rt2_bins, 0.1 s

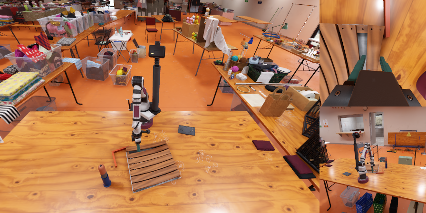R 233 182 29, 0 -1 -100, -56 -83 0, 44. Camera 667 728 979, -61 -50 -62, -66 75 5

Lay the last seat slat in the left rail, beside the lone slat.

0 128 128 128 128 128 128 96
